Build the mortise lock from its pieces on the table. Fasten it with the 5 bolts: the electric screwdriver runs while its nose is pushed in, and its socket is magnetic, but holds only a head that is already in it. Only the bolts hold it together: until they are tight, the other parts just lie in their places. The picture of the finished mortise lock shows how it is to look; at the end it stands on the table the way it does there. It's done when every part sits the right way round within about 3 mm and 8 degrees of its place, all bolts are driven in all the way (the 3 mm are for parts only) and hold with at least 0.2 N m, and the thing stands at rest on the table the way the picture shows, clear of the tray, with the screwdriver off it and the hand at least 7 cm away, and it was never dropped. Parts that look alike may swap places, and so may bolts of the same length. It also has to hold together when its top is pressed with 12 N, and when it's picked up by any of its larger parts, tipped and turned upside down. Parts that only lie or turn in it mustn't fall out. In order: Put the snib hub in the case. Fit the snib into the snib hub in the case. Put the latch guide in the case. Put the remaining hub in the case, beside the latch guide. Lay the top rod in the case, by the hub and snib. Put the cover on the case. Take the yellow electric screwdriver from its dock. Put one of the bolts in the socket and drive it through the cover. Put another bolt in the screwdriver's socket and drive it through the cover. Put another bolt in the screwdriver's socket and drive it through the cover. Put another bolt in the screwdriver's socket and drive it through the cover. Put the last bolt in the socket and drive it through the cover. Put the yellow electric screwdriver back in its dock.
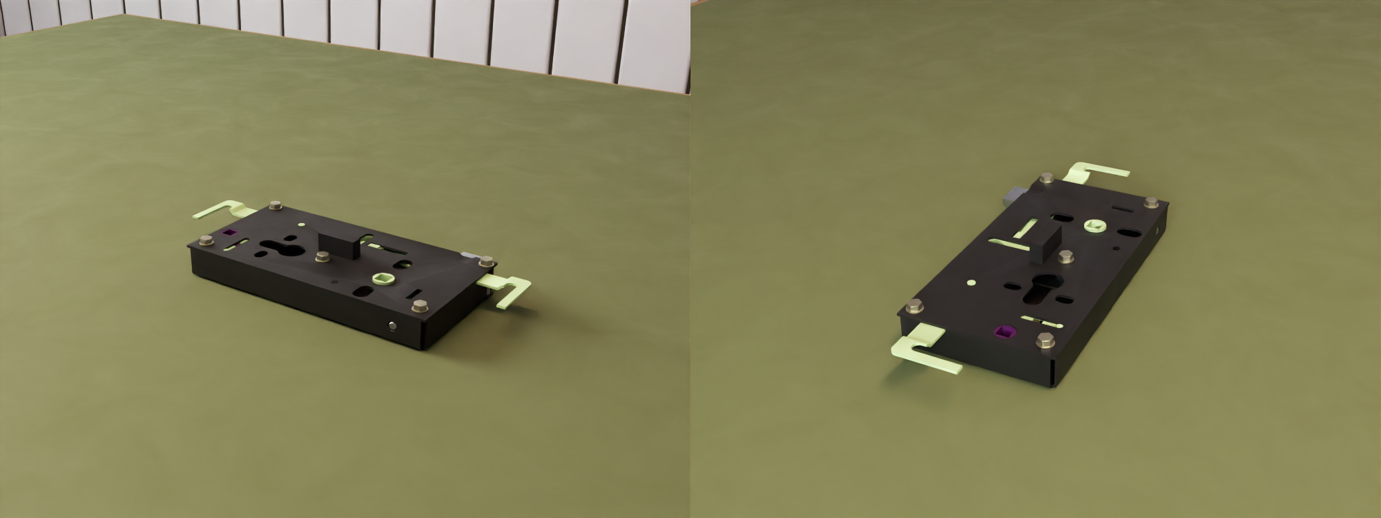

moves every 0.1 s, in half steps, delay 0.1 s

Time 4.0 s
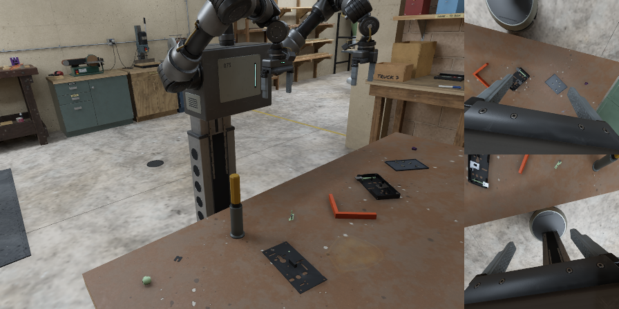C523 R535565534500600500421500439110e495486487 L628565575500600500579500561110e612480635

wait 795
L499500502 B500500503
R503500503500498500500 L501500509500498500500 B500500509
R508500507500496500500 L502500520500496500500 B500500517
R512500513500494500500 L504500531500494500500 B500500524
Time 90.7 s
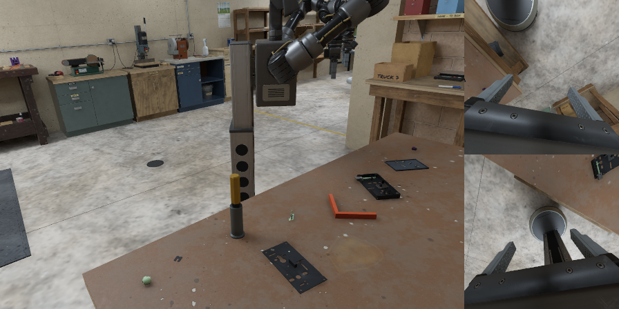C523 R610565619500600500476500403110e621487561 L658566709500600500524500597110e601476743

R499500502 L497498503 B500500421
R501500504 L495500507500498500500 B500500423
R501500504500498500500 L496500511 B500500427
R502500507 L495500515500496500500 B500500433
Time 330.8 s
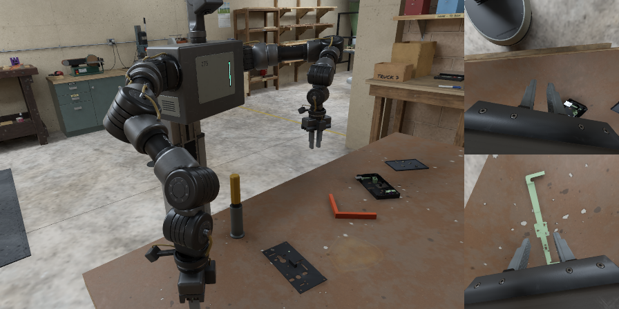C523 R471645371500600500498500600046e439546415 L576625550500600500594500534022e601533600

hold
R502498501
R502500501
hold
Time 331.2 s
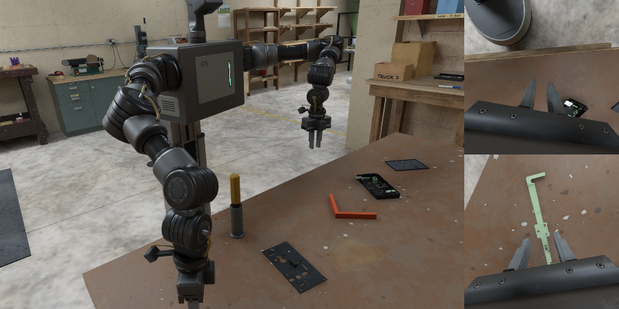C523 R471645370500600500498500600046e439546415 L576625550500600500594500534022e601533600

hold
hold
hold
hold
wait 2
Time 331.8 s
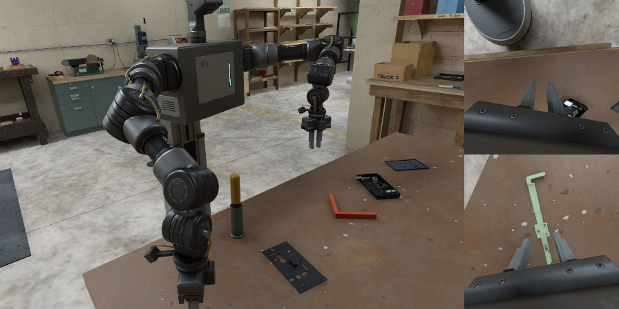C523 R471645370500600500498500600046e439546415 L576625550500600500594500534022e601532600

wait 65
R499502502
R499508502
R499518502
R502528501500502500500
R499536502
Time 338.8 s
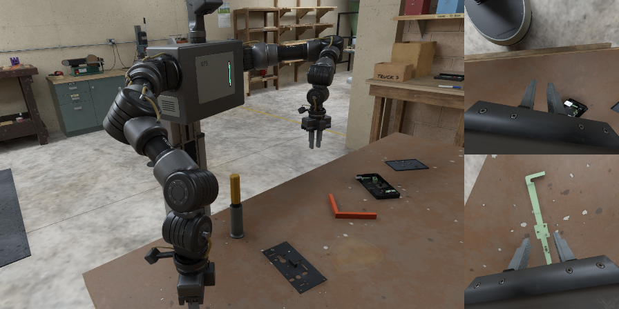C523 R471648371500600500498500600046e440549415 L576625550500600500594500534022e601532600

R501538503
R499534502
R500526500
R500518500
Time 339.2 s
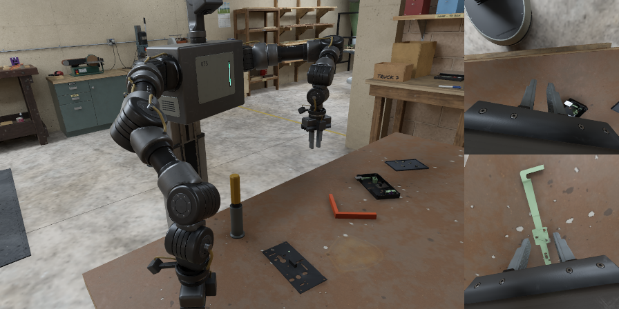C523 R471655371499600500499500600046e442554416 L576625550500600500594500534022e601532600

R502512501
R500506500
R500502500
hold
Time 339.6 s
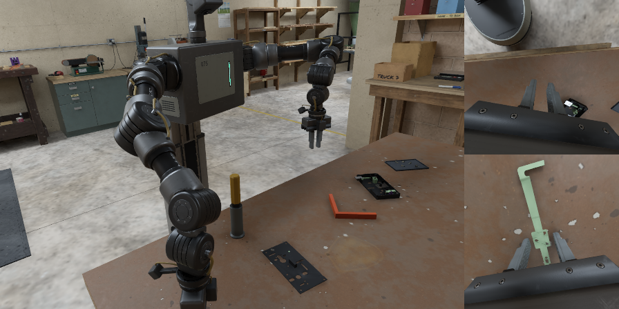C523 R471657371500600500499500600046e443555417 L576625550500600500594500534022e601532600

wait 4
R500500500500500500460
R500500500500500500460
R500500500500500500460
R500500500500500500469
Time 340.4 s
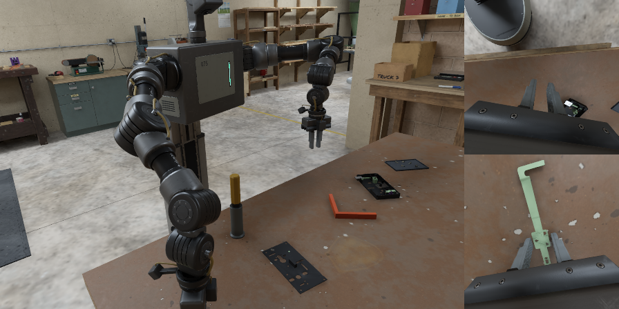C523 R471657371500600500499500600031e443555417 L576625550500600500594500534022e601532600

hold
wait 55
R500496500
R500490500
R500476500
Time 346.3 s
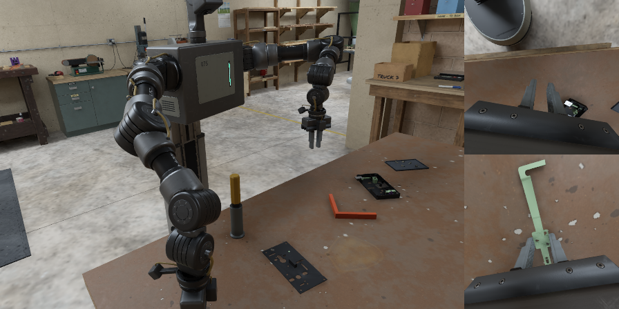C523 R471656371500600500499500600030e442555417 L576625550500600500594500534022e601533600

R499462502
R499444504500502500500
R500432506500508500500
R505422521500524500500
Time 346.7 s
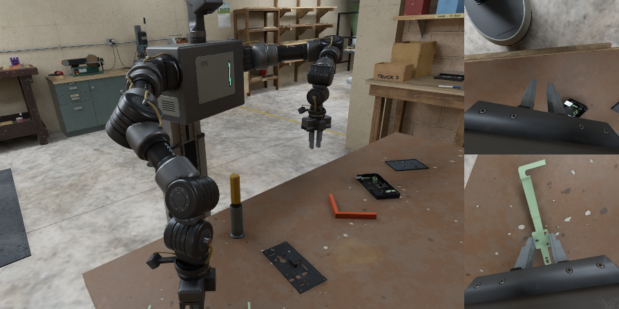C523 R471646371500600500501500600030e438547415 L576625550500600500594500534022e601532600

R508418537502542501500
R511414553502560501500
R514416562502570501500
R514420562500572500500e460456500
